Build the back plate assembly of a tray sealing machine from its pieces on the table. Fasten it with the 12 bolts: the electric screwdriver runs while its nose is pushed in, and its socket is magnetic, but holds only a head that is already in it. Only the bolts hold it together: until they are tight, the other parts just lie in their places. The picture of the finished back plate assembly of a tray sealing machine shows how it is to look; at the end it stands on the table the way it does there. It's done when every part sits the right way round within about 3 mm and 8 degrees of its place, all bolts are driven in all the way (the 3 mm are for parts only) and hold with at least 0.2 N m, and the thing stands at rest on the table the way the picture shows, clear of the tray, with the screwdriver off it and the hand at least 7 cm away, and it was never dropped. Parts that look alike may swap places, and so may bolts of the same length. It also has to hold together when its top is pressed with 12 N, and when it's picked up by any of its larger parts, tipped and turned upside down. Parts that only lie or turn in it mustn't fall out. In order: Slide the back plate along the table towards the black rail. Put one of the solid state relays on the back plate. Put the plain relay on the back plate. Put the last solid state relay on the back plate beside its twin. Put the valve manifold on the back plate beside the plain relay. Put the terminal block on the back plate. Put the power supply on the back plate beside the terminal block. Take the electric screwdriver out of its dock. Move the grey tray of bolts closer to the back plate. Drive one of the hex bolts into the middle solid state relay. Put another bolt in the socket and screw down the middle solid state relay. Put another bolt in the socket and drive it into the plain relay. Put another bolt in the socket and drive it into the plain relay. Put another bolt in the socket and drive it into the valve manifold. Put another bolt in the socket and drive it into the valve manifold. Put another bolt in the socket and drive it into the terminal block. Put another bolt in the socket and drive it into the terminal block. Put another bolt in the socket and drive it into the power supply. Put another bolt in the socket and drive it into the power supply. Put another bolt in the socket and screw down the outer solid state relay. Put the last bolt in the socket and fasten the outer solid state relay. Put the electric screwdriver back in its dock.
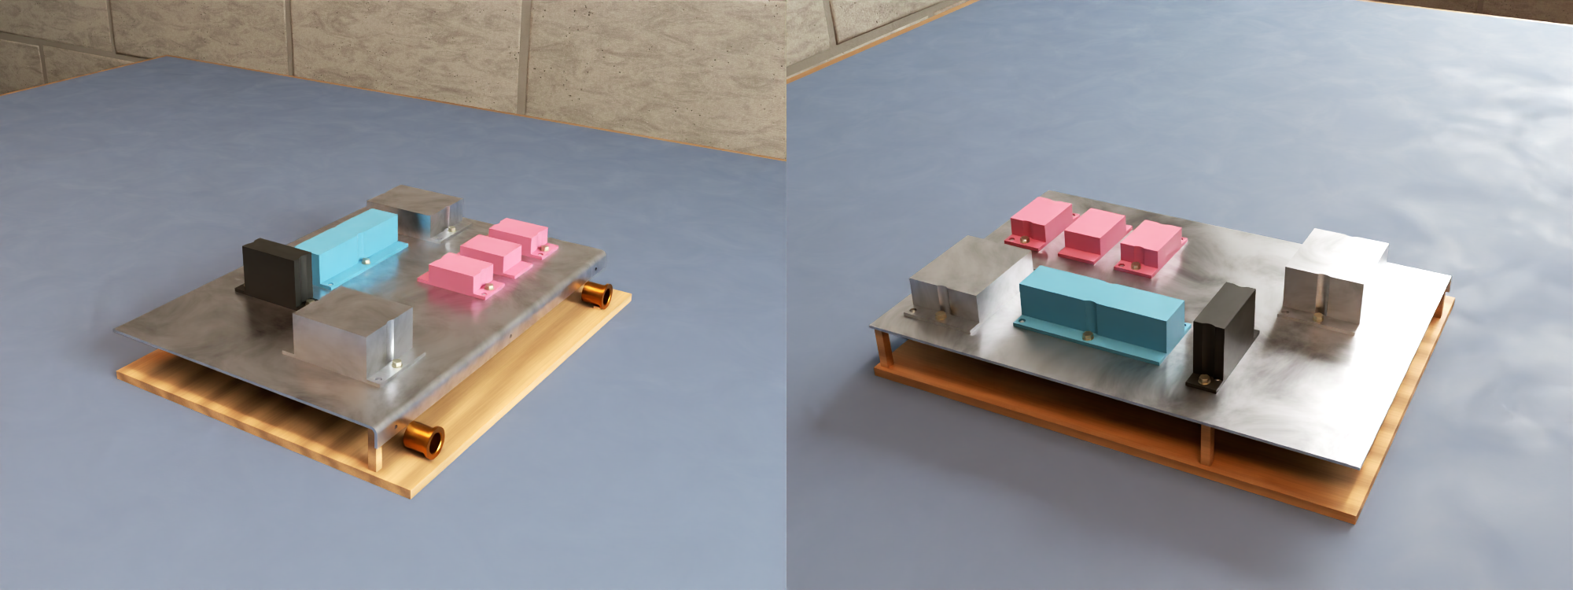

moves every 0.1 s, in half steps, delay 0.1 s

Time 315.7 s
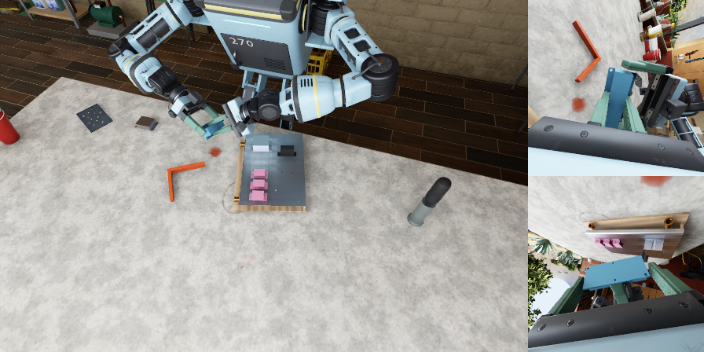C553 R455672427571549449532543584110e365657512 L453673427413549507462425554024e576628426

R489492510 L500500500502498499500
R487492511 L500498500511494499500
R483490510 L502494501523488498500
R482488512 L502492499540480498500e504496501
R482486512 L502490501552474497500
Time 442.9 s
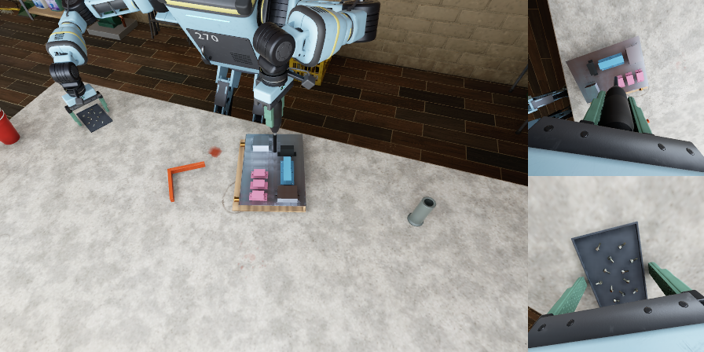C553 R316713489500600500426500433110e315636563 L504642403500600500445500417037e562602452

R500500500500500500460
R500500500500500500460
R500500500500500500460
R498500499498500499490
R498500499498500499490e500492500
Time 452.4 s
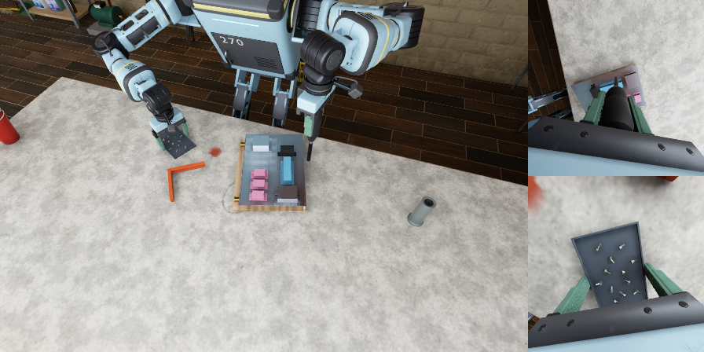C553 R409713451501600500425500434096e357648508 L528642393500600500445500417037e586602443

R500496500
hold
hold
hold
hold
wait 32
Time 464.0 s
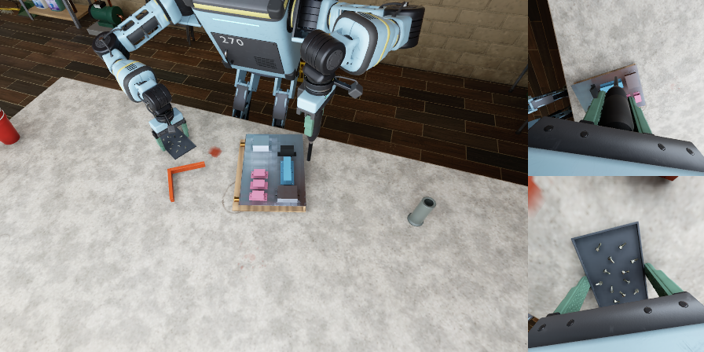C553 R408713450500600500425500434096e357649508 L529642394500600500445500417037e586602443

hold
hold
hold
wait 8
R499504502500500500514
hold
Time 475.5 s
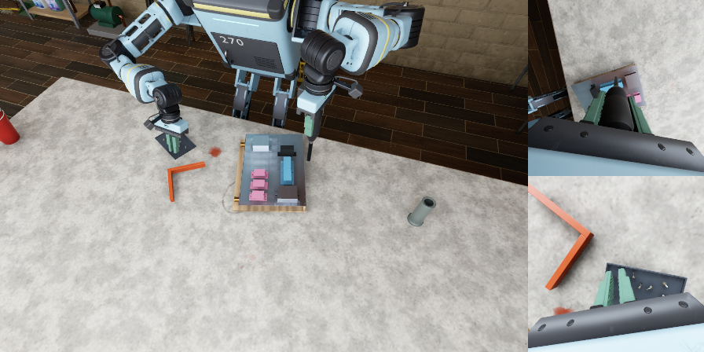C553 R411709435488596474410500543011e362654503 L529642394500600500445500417037e586601443

R500512500
R500510500
R500508500
R500506500
R500504500
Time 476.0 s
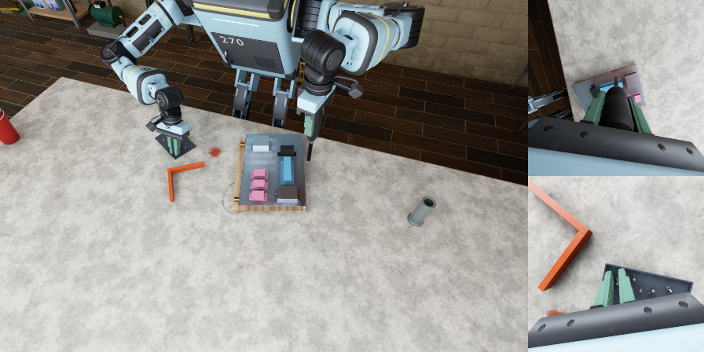C553 R411712435488595471409501541011e362655504 L529642394500600500445500417037e586601443

hold
R500504500500498500496
hold
R502504501500500500500
hold
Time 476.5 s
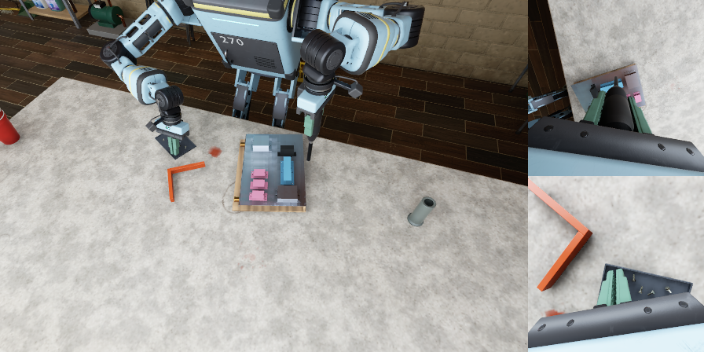C553 R411712435488595471408500540004e362655504 L528642394500600500445500417037e586601443

hold
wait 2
R501502502
R503502503505500497500
R503504505515500491500
R503506505523500490500
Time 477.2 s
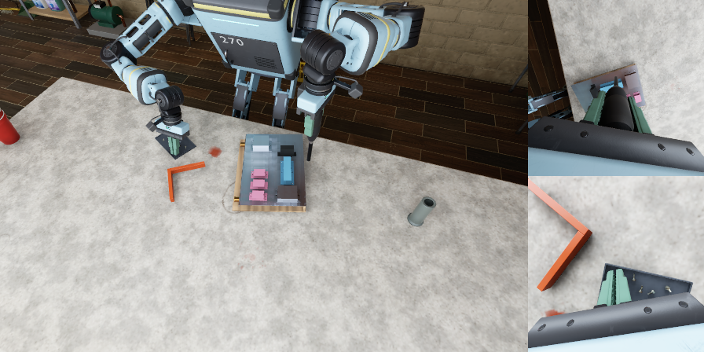C553 R411712435488595472409500541004e362655504 L529642394500600500445500417037e587601443

R500508506528500489500
R502508507526500488500
R504506509522500489500e510494486
R502506509517500492500
hold
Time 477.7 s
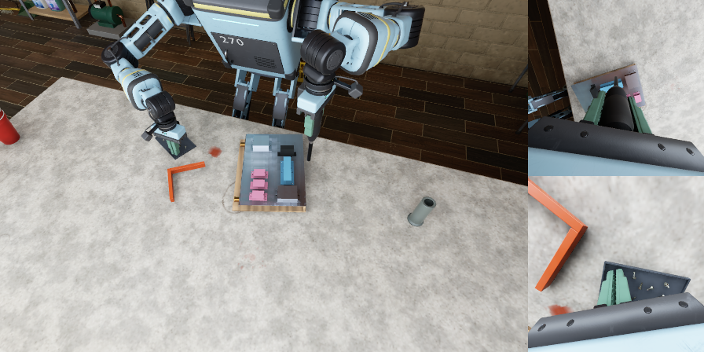C553 R412712436498600494409501541004e365654500 L529642394500600500445500417037e587601443

R501506502502500501495
hold
hold
hold
hold
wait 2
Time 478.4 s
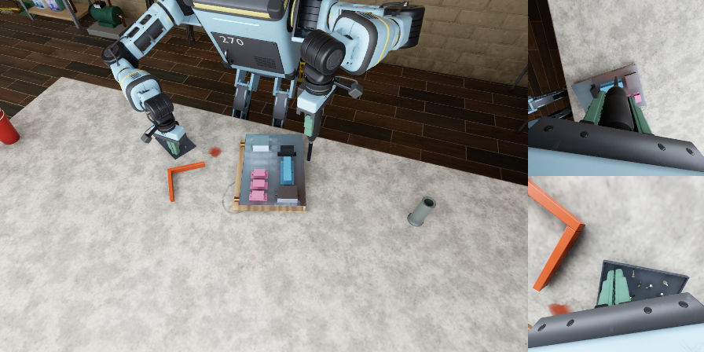C553 R412712437499600497409500541002e366654500 L529642394500600500445500417037e586601443

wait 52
R499504502 L496498501
R500500500 L488498505
R504494501499504496500 L476500514
R508486500496510491500 L459502520
R515482498494518484500 L447504527
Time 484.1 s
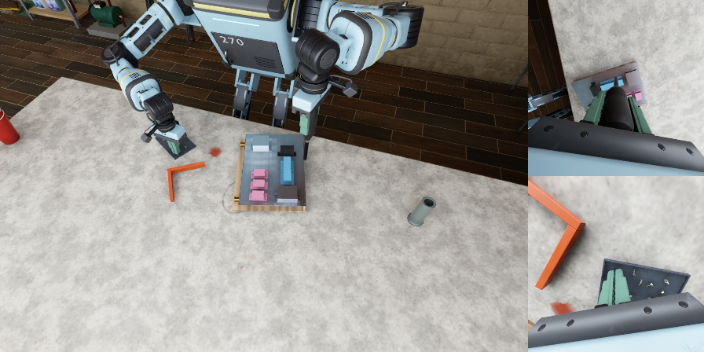C553 R413712437501600497410502543002e365654500 L525643396500600500445500417037e586601442

R525482498490528475500 L435504534
R532484498488538466500 L430504539
R536486497490544460500 L427504541e460484485
R536486495491546456500 L427504541
R538486498494546453500 L425502540
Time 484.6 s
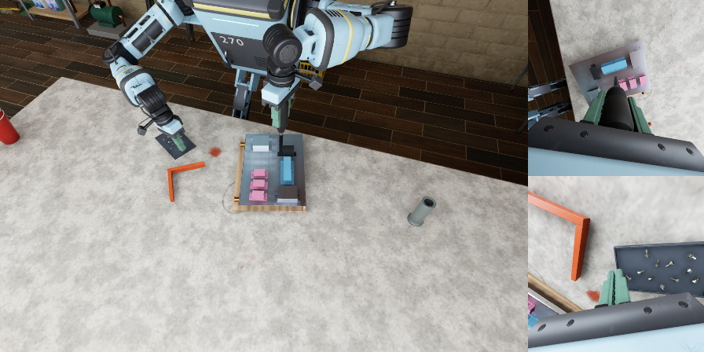C553 R421707436527595484433531568002e362658507 L506645405500600500445500417037e577599438

R540484498497544450500e488528546 L425500540
R540484498499542448500 L428504539
R540482498502540447500 L428504539e445484490
R537484500506538446500 L428502539
R537480500509534444500 L428498539
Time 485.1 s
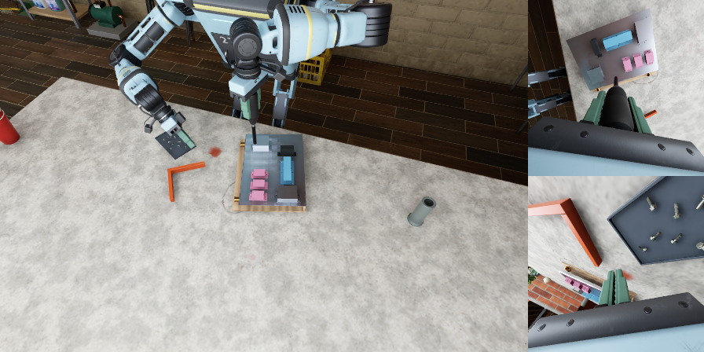C553 R431703436558574466487550585002e359667519 L486646416500600500445500417037e562595434

R535478499511530443500 L426502538
R535480501513528441500 L425504540
R535480501516524440500 L425504540e430486500
R535480501516520440500 L428504539
R533480500518518441500 L430504537
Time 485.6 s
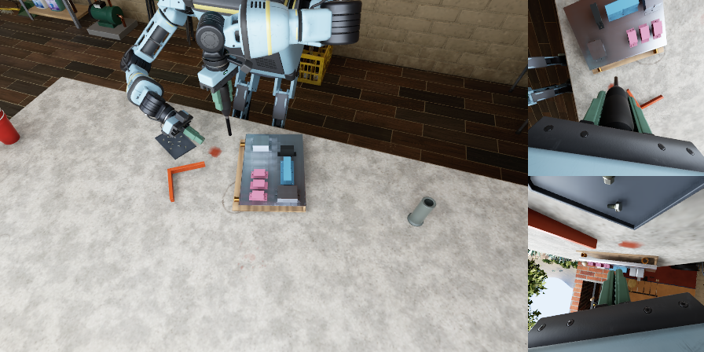C553 R441697436580540455534532588002e363678529 L465647427500600500445500417037e544592432

R531482500516514446500 L439508536
R530486498514510456500 L449512530
R528490497509506467500 L463516521
R522494495506504479500 L478516511
R516500494 L488514505
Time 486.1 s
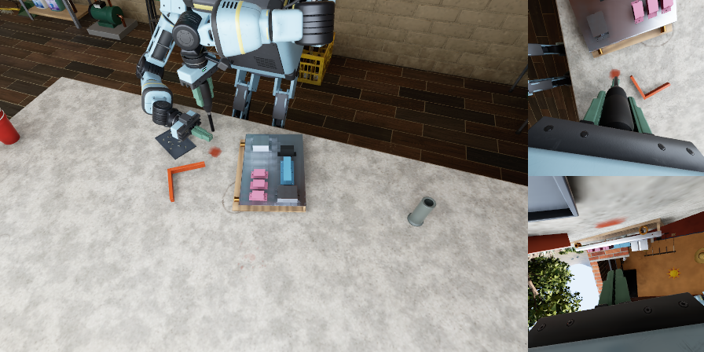C553 R449693435586511449551502586002e373690535 L451651435500600500445500417037e529592433

R510502494501500496500 L495512503
R505500497 L500508500
R502500501
L500498500
hold
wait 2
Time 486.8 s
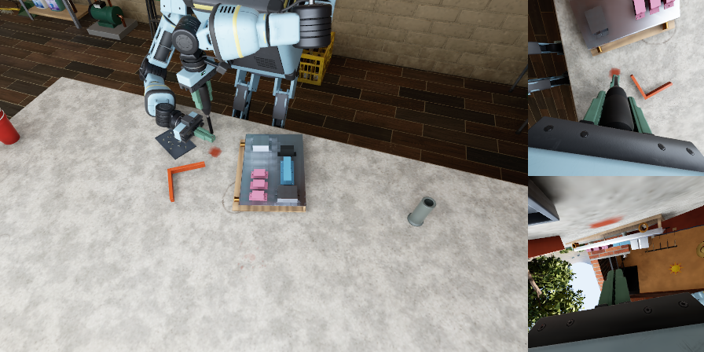C553 R451693434586509449551500586002e376692534 L450653435500600500445500417037e527594433

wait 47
L500500500
L500508500
L498516499499500498500
L498516499
L498512499500500500500
L498506499
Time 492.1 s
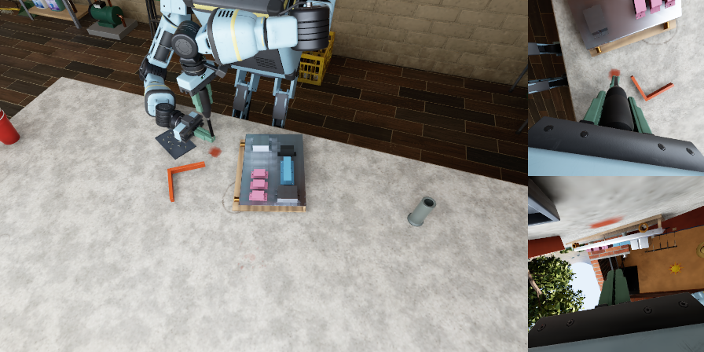C553 R451693434586509449551500586002e376692534 L450657435501600499445500417037e526595432

L498502499
L499502502
L503502505
L506500502
L507500498
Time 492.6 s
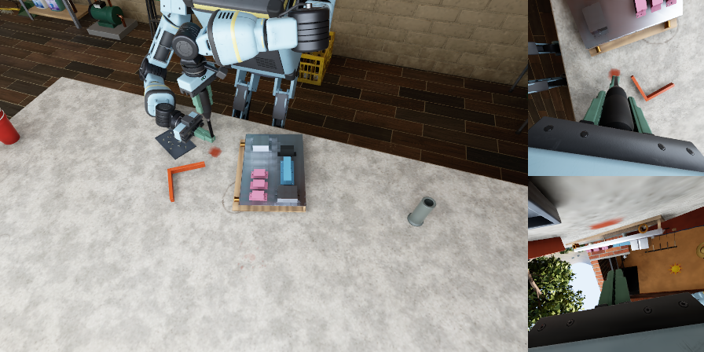C553 R451693434586509449551500586002e376691534 L450658435500600499445499417037e526596432

L503500495
R500498500500500500500 L499500496
L495500497
L494502500
R499498502 L497500505
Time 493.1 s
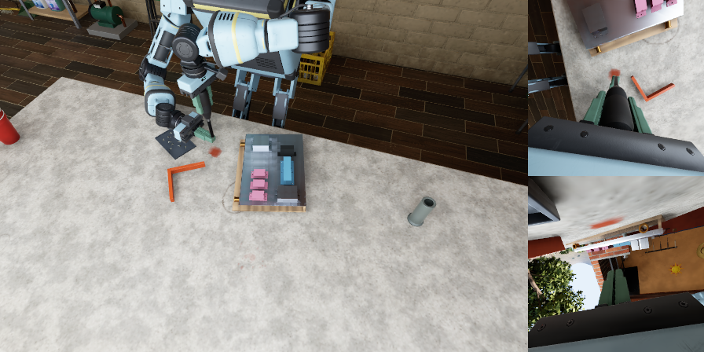C553 R451693434586510449551500586002e376691534 L450658435501600500445501417037e526596432

L500500506
L503500503
L506500500
hold
L501500498
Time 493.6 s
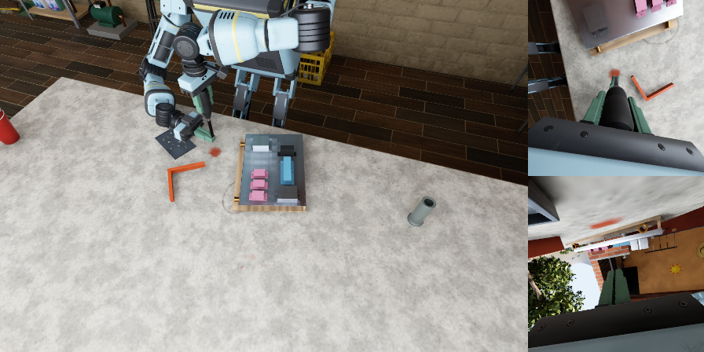C553 R451693434586510449551500586002e375691534 L450657435500600499445499417037e527596432

L498500499501510498500
L498500499501524498500
L500500500500544500500
L502500501500562500500
L502500501498572499500
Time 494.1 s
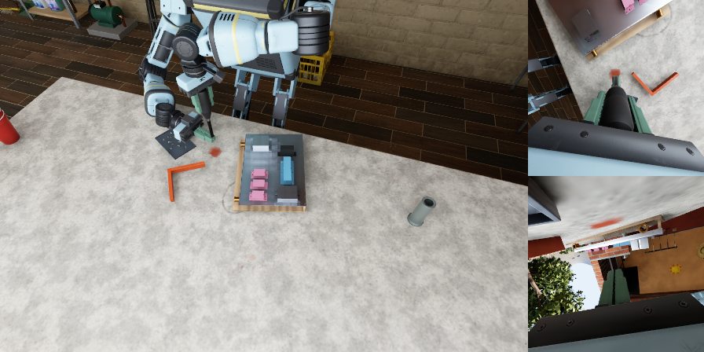C553 R451693434586510449551500586001e375691534 L450657435500600499426500433037e527597431

L500500500498576499500
L500498500500576500500
L500498500500576500500
L500500500500576500500
L500500500500574500500
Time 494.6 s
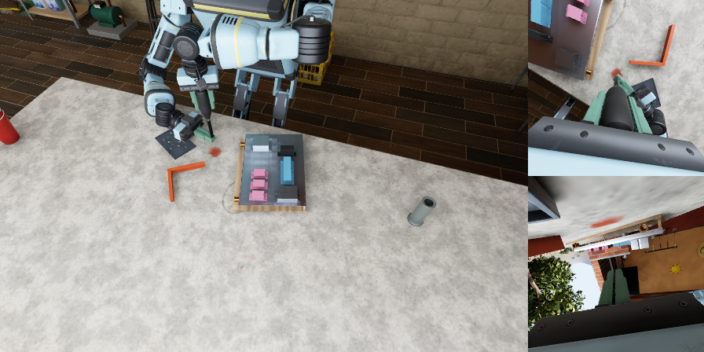C553 R451693434586509449551500586001e375691534 L450658435500600499400500499037e527602430

L500498500500566500500
L500498500500554500500
L500498500499536502500
hold
hold
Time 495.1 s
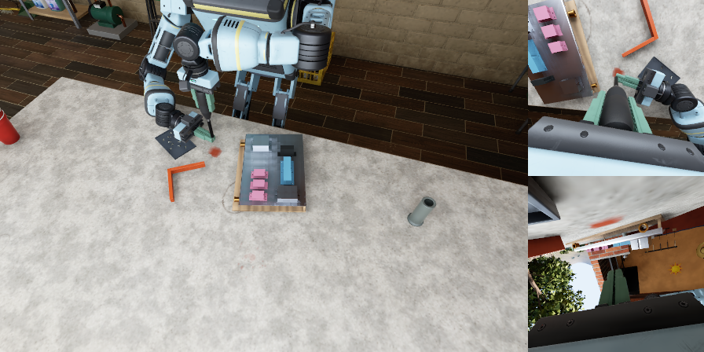C553 R450693434586509449551500586001e375691534 L450658435500600499411500546037e527605429

hold
Le491580487
Re496496499
L501502498e499528498
Re506488502 L498492499
